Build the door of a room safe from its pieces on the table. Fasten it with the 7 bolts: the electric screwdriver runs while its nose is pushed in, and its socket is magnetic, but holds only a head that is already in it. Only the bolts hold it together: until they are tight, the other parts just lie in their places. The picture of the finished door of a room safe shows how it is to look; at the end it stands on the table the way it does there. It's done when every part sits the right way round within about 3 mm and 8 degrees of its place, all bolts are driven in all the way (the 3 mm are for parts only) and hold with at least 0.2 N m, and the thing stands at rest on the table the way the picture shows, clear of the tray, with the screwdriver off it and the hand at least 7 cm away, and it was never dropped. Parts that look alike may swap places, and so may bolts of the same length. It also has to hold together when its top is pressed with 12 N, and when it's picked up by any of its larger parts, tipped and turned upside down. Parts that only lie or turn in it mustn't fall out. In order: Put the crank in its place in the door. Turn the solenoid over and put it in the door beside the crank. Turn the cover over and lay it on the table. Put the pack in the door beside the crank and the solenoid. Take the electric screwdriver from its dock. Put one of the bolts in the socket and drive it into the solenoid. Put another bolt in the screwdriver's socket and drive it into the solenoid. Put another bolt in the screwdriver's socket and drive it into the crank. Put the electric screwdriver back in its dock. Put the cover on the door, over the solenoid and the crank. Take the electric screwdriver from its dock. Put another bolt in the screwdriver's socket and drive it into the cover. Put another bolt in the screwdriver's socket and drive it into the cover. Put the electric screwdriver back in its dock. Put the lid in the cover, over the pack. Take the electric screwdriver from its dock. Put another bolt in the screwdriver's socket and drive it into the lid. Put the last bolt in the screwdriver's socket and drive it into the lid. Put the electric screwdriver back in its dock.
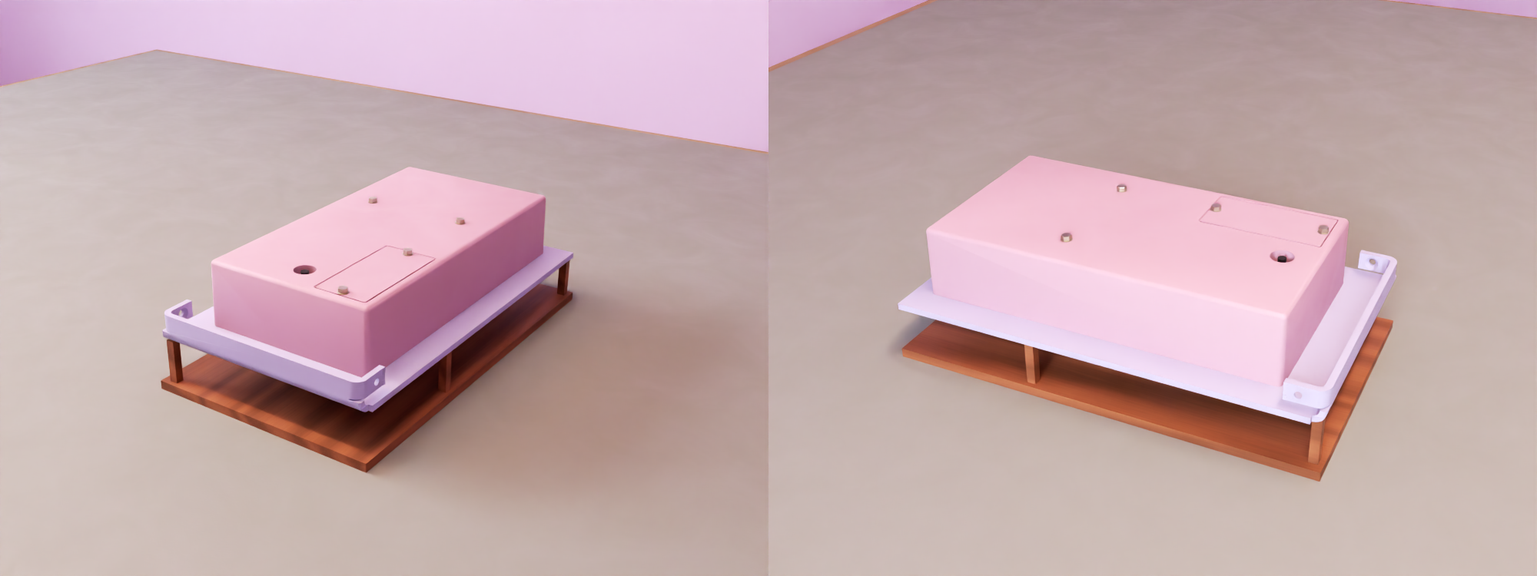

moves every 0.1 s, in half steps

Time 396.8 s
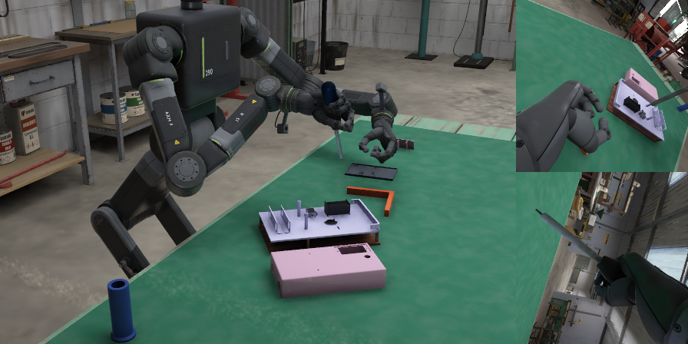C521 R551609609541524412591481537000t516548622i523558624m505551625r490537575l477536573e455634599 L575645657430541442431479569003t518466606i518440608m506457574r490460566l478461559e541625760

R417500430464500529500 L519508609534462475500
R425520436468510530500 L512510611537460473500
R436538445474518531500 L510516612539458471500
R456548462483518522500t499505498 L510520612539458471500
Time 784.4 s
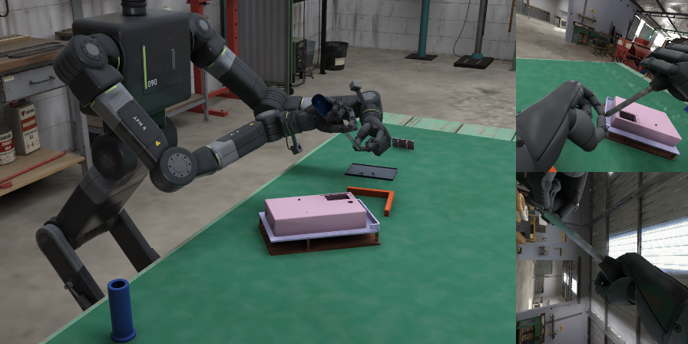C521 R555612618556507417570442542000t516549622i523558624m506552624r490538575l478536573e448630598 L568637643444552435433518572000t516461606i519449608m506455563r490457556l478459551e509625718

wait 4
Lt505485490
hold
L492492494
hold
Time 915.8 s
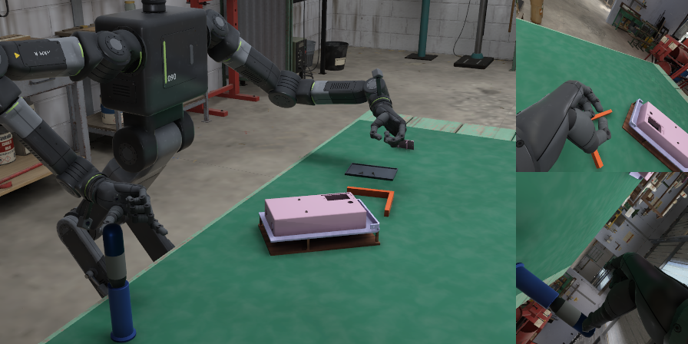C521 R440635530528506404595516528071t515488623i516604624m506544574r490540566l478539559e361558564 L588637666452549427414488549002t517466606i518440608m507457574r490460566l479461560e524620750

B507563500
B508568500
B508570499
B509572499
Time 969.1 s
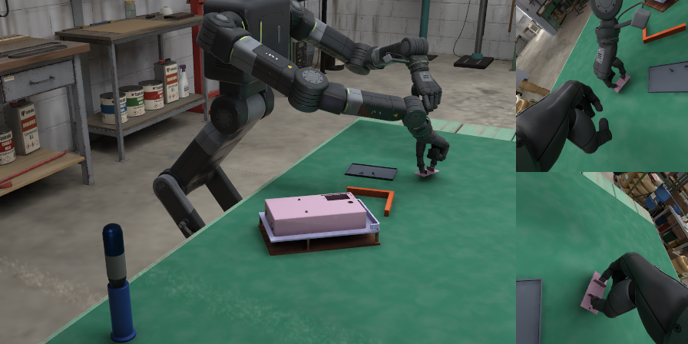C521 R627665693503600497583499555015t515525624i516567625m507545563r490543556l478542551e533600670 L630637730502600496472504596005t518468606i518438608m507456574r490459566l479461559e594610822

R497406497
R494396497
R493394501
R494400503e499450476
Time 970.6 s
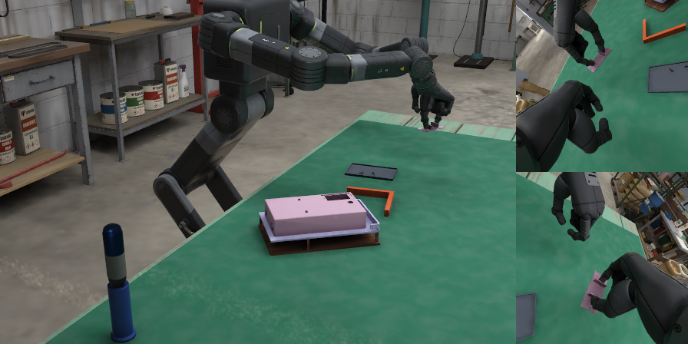C521 R627631693503600497583499555015t515525624i516567625m507545563r490543556l478542551e533583661 L630637730502600496472504596005t518468606i518438608m507456574r490459566l479461559e594610822

B499487500
B498478500
R492496491 B497470500
B496462500
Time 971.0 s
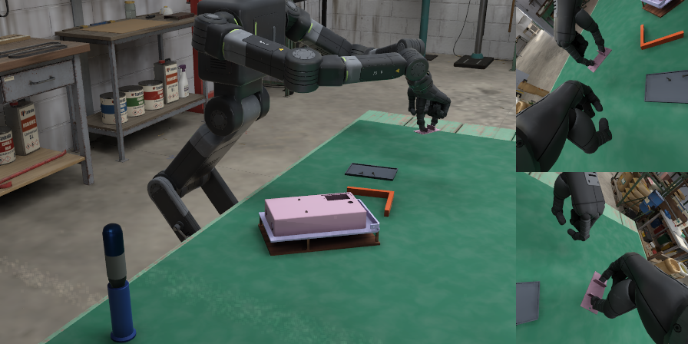C521 R621631685503600497583499555015t515525624i516567625m507545563r490543556l478542551e528583654 L624637722502600496472504596005t518468606i518438608m507456574r490459566l479461559e589610815

B495454501
L497498500 B494447501
B494441501
B493436500
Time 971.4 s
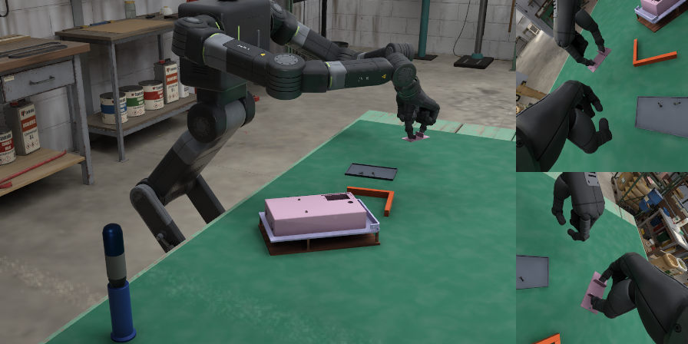C521 R608631667503600497583499556015t515525624i516567625m507545563r490543556l478542551e516583637 L611637704502600496472504596005t518468606i518438608m507456574r490459566l479461559e577610798

B493432500
B493428500
B493427501
B492425501
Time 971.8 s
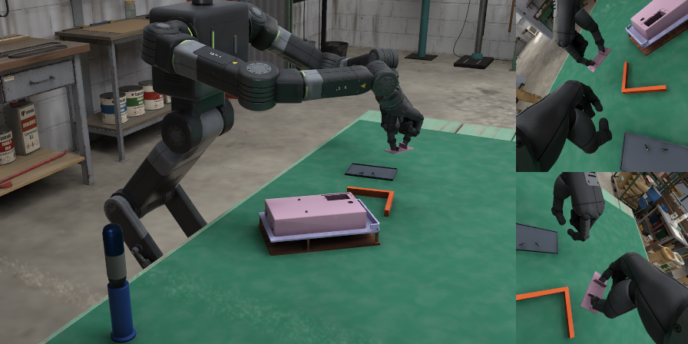C521 R591631643503600497583499556015t515525624i516567625m507545563r490543556l478542551e499583614 L594637680502600496472504596005t518468606i518438608m507456574r490459566l479461559e560610775

B492425501
B493427501
B493429501
B493433500
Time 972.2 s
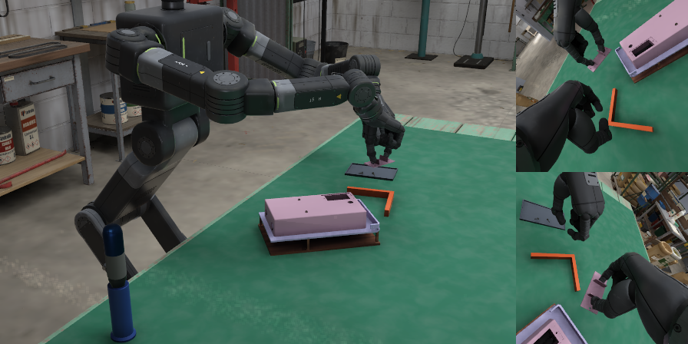C521 R574631619503600497583499556015t515525624i516567625m507545563r490543556l478542551e482583590 L577637656502600497471504596005t518468606i518438608m507456574r490459566l479461559e542610751

B493436500
B494442500
B495448501
B496455501
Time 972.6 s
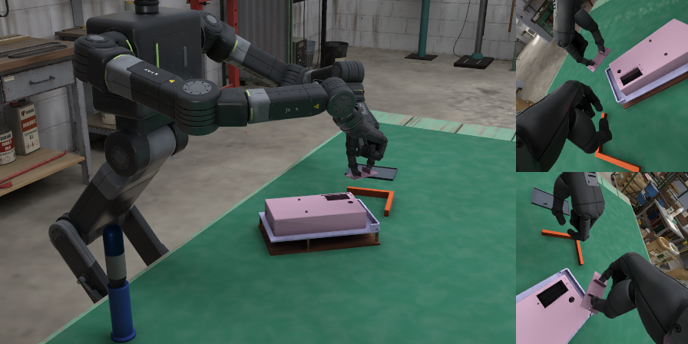C521 R560631600503600497583499556015t515525624i516567625m507545563r490543556l478542551e468583570 L563637637502600497471504596005t518468606i518438608m507456574r490459566l479461559e528610731

B497463500
B497472500
B498480500
B498488500
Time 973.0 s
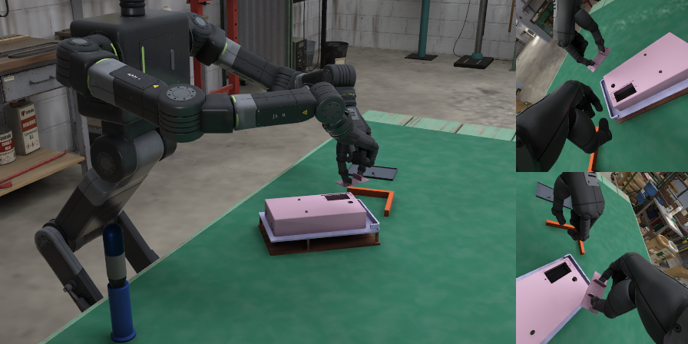C521 R554631591503600497583499556015t515525624i516567625m507545563r490543556l478542551e461583559 L557637628502600497471504596005t518468606i518438608m507456574r490459566l479461559e521610721

hold
hold
hold
hold
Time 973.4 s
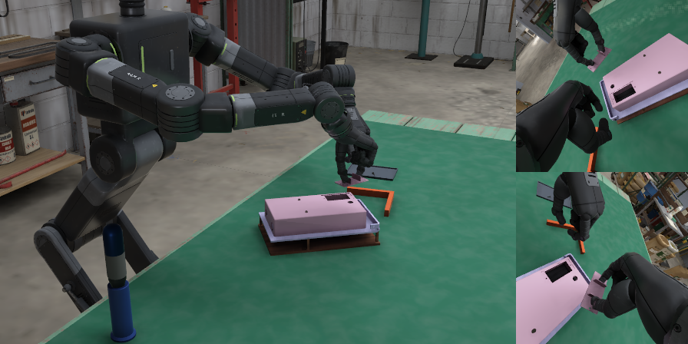C521 R554631592503600497583499556015t515525624i516567625m507545563r490543556l478542551e460583558 L557637629502600496471504596005t518468606i518438608m507456574r490459566l479461559e520610720

hold
hold
hold
hold
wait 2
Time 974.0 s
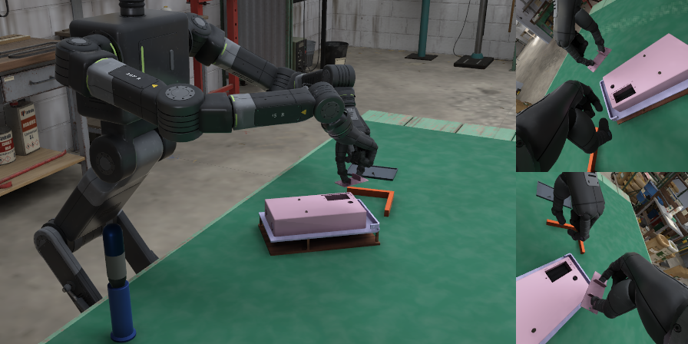C521 R553631591503600497583499556015t515525624i516567625m507545563r490543556l478542551e460583558 L557637628502600496471504596005t518468606i518438608m507456574r490459566l479461559e520610720

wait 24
Lt500501500i500499500
R496496496494498500500 L500492503500500503500t499506501i499494500
R496494490487496498500 L506486506498498507500t498512500i498489500
R496492482472492497500 L517474515495496518500t498514501i498486500
R496490470459488495500 L526464522494494531500t498511500
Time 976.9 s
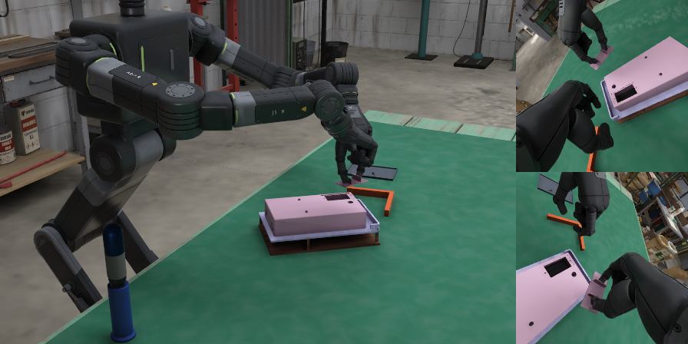C521 R553631589504599489581503558015t515525624i516567625m507545563r490543556l478542551e460582558 L558635630497600495470504595021t516478607i517428608m507456574r490459566l479461559e520609720

R497486462445484492500 L538454531491492545500t499505500
R500482453437480492500 L542448535487490556500t500502500
R502478456432476490500 L546446536486488563500
R504474460431474489500 L547444538486488569500
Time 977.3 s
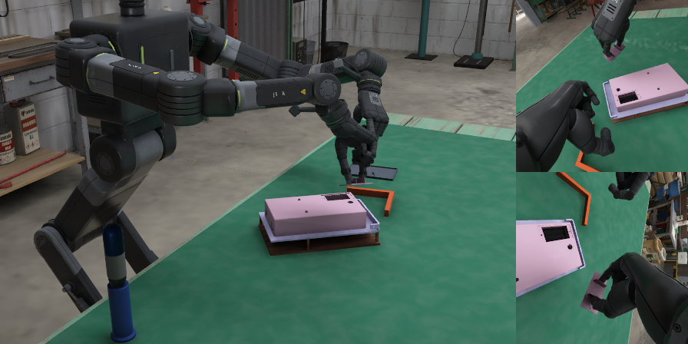C521 R554628580513587452574524563015t515525624i516567625m507545563r490543556l478542551e461575558 L565626636463592486463499593029t516483607i516423608m507456574r490459566l479461559e524604717

R506470469434472486500e504460502 L543450533486488563500
R509466475435470484500 L536458529489490555500m500501500
R510462485435468484500 L524468525492492541500
R509460497437466483500 L511474520495496527500
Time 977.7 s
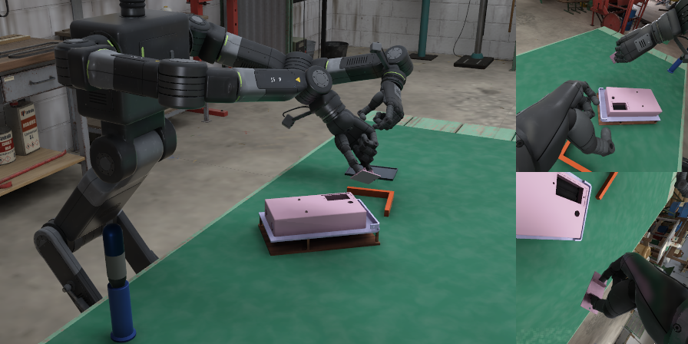C521 R556623574531560426566542562015t515525624i516567625m507545563r490543556l478542551e461568558 L571618641434572476459492591029t516484607i516423608m507456574r490459566l479461559e528596708

R507460513437466483500 L491492511498498516500
R506460527438464482500 L476510501500498508500
R506466544441462482500 L470520495
R506470555442460480500 L472520494
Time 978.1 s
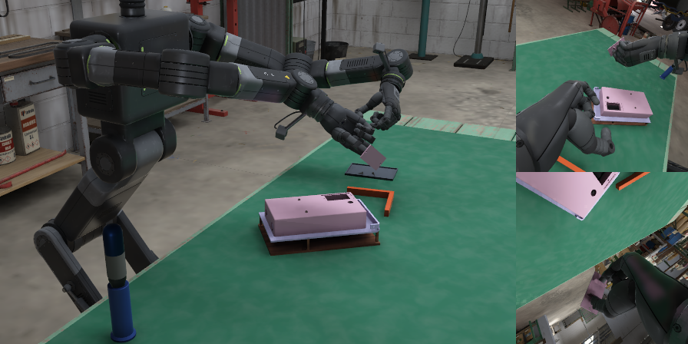C521 R560613577558516420557562554015t515525624i516567625m507545563r490543556l478542551e462564560 L569618643428564474458490590029t516484607i516423608m507457574r490459566l479461559e527598710

R507480568444460479500 L479512495
R507490579445458478500e521504530
R504502591447456476500
R499514598447454476500e515548522
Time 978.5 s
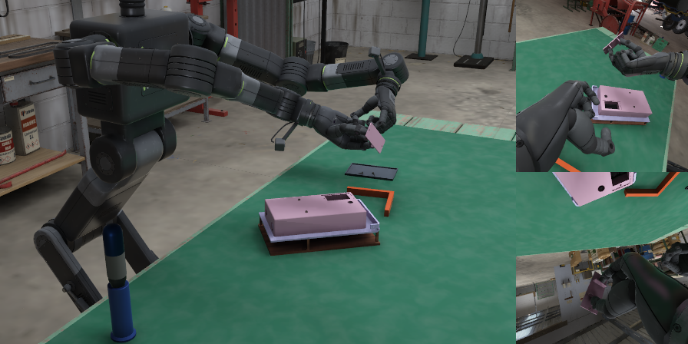C521 R562610592578479440553572544015t515525624i516567625m507545563r490543556l478542551e466564565 L567620642428564474458490590029t516484607i516423608m507457574r490459566l479461559e526601711

R491524597450454476500e504578510
R482532597452454476500e496590504
R475536593458454476500e491582505
R471550591461456477500e489586508
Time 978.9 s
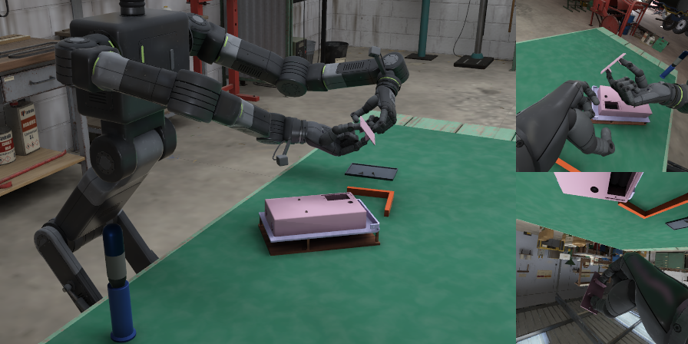C521 R561615613585453477552577537015t515525624i516567625m507545563r490543556l478542551e466579566 L567620642428564474458490590029t516484607i516423608m507457574r490459566l479461559e526600711

R468554586464458477500e486586508
R464558584465458478500e481584509
R463556574471462481500e479576509
R468546559476470484500
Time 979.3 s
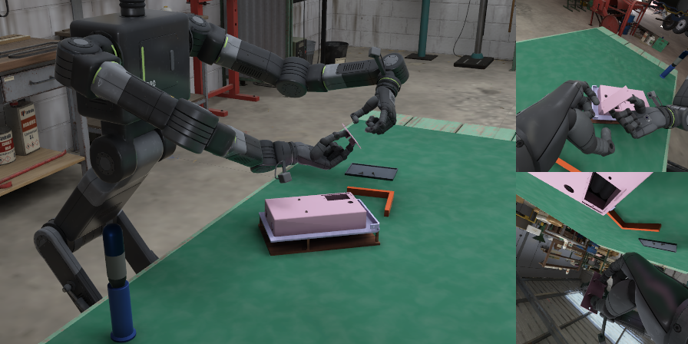C521 R555625630579440512554577534015t515525624i516567625m507545563r490543556l478542551e462595568 L567620642428564474458490590029t516484607i516423608m507457574r490459566l479461559e526601711

R482532542483478488500
R499510528490486493500
R512492516494492497500
R517484509
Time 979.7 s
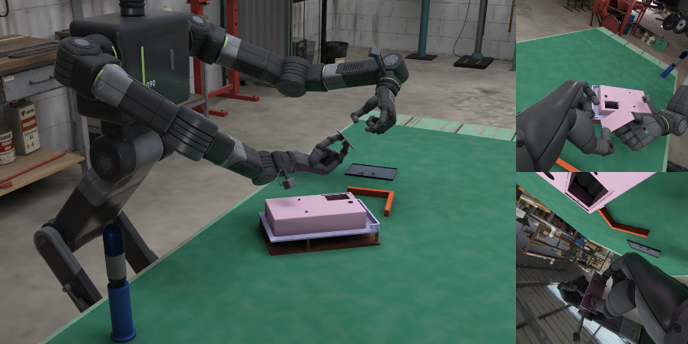C521 R554629637573437526555577533015t515525624i516567625m507545563r490543556l478542551e463599571 L567620642428564474458490590029t516484607i516423608m507457574r490459566l479461559e526601711

R514484503
hold
hold
Rt500514497
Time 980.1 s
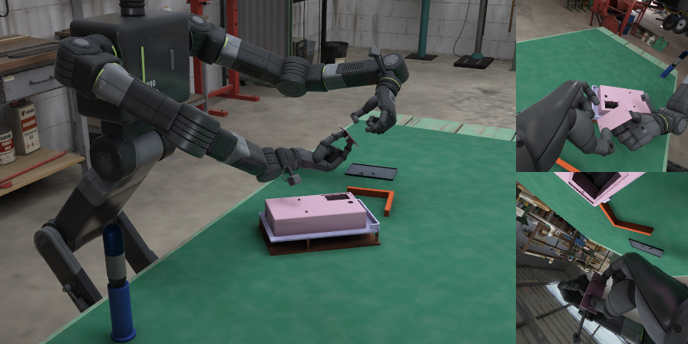C521 R556627638573437526554577533015t515525624i516567625m507545563r490543556l478542551e464597572 L567620642428564474458490590029t516484607i516423608m507457574r490459566l479461559e526601711

hold
hold
Rt501515496
hold
hold
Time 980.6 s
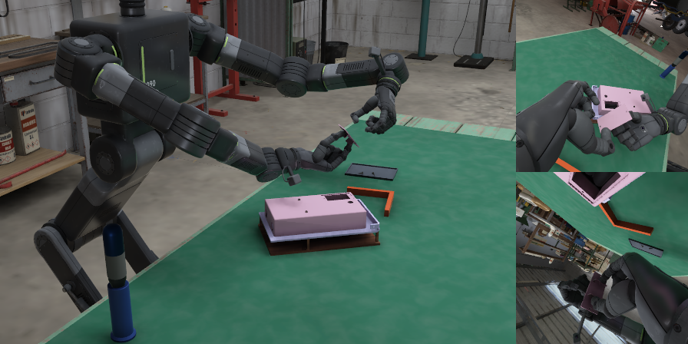C521 R556627638573437526554577533015t514526624i516567625m507545563r490543556l478542551e464597572 L567620642428564474458490590029t516484607i516423608m507457574r490459566l479461559e526601711

hold
hold
R497496500t502514496
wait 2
Rt502514497
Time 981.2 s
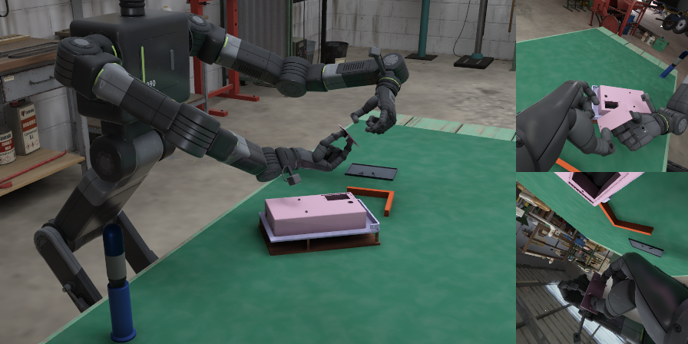C521 R556627638573437526554577533015t515525624i516567625m507545563r490543556l478542551e464597572 L567620642428564474458490590029t516484607i516423608m507457574r490459566l479461559e526601711

hold
hold
hold
Ri501487496
hold
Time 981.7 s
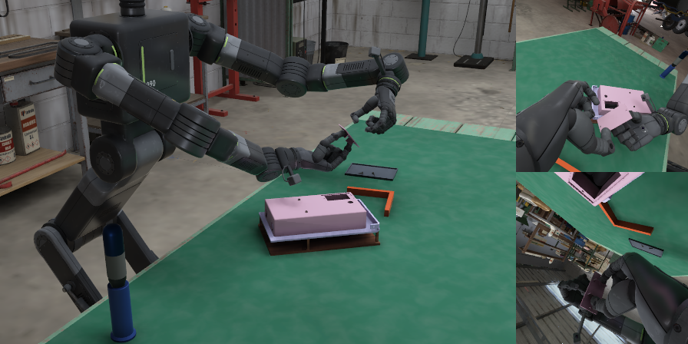C521 R556627638573437526554577533015t515525624i515567625m507545563r490543556l478542551e464597572 L567620642428564474458490590029t516484607i516423608m507457574r490459566l479461559e526601711

hold
Ri502487497
hold
hold
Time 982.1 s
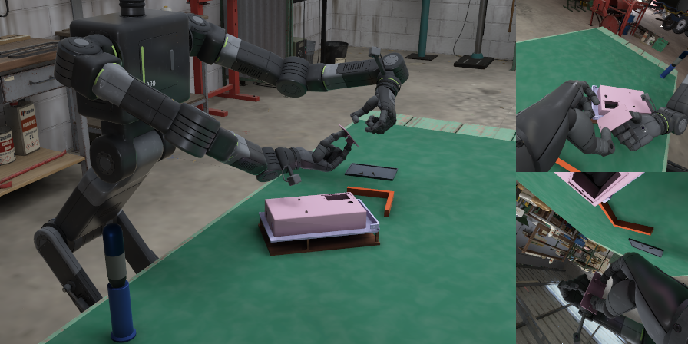C521 R556627638573437526554577533015t515526624i515567625m507545563r490543556l478542551e464597572 L567620642428564474458490590029t516484607i516423608m507457574r490459566l479461559e526601711

hold
Rt500514496
hold
hold
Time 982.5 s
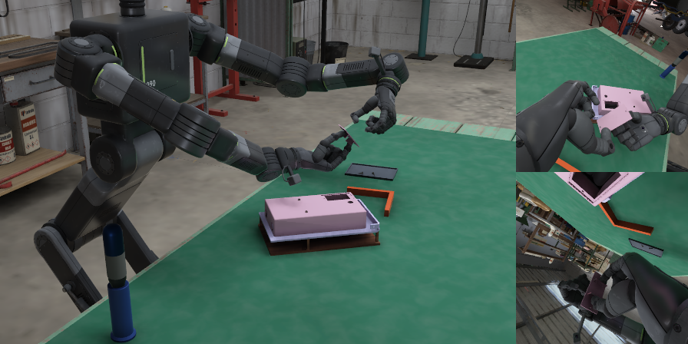C521 R556627638573437526554577533015t515526624i515567626m507545563r490543556l478542551e464597572 L567620642428564474458490590029t516484607i516423608m507457574r490459566l479461559e526601711

Rt501513497i502485496
hold
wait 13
L492502497
L486508494500502500500
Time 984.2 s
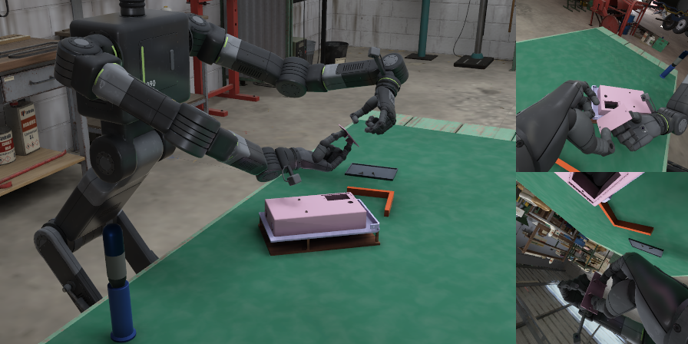C521 R556627638573437526554577533015t515526624i515567625m507545563r490543556l478542551e464597572 L566621642428564474458490590029t516484607i516423608m507457574r490459566l479461559e526601711

L478516491501502501500
L472518488501502501500
L471518489
L476516492
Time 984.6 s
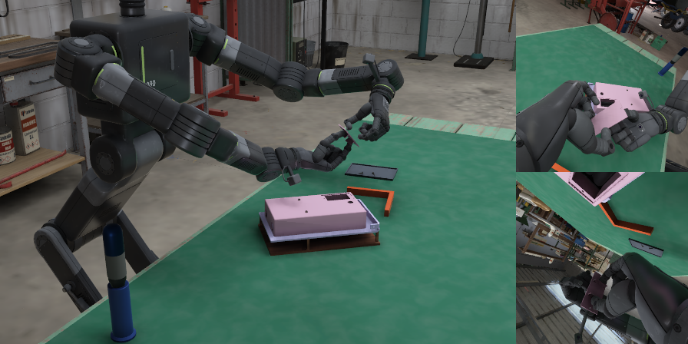C521 R556627638573437526554577533015t515526624i515567625m507545563r490543556l478542551e464597572 L562624640427564475459489591029t516484607i516423608m507457574r490459566l479461559e524605712

L480512494
L483508497
hold
hold
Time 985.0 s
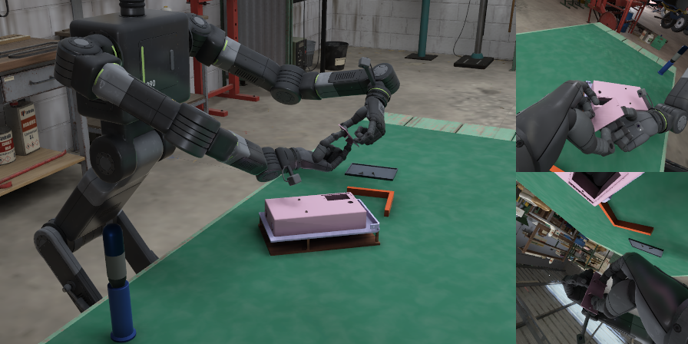C521 R556627638573437526554577533015t515526624i515567625m507545563r490543556l478542551e464597572 L559626640427563475459489591029t516484607i516423608m507457574r490459566l479461559e522607714

hold
hold
L496498498
Rt501514497
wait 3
L497496500
hold
L497494500
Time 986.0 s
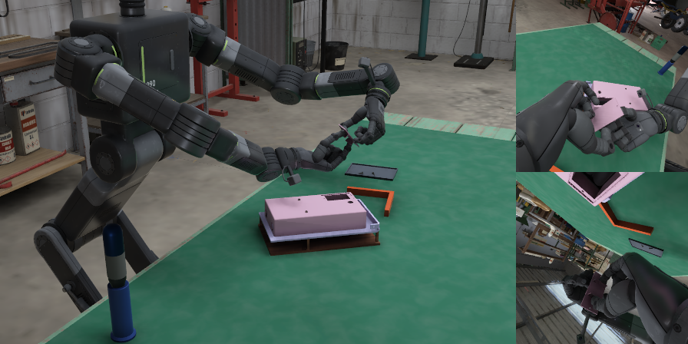C521 R556627638573437526554577533015t515526624i515567625m507545563r490543556l478542551e464597572 L559626639427563475459489591029t516484607i516423608m507457574r490459566l479461559e522607714

hold
hold
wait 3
Lt501494499i501505500
Lt501488499i501511500
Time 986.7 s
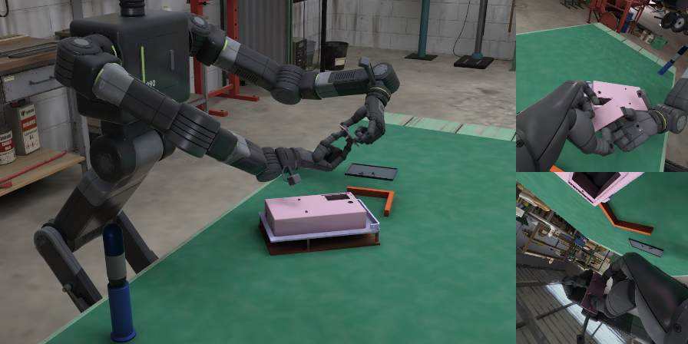C521 R556627638573437526554577533015t515526624i515567625m507545563r490543556l478542551e464597572 L559626640427563475459489591027t516483607i516424608m507457574r490459566l479461559e522607714

Lt501488499i501512500
Li501511500
Rt500514496 Lt499503500i500500499r500500499
Lt500501499i501502497m500500498r500500498l500500498
